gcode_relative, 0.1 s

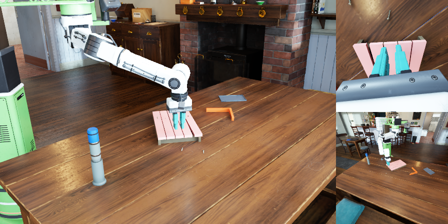R 767 -389 87, -2 8 -100, -99 -17 1, 18. Base. Camera 640 -1607 625, 6 93 -36, 100 -8 -3

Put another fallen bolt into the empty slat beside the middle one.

G91 G1 X2.7 Y-8.7 Z-3.8 A-0.8 B0.0 C-5.8 S18.1
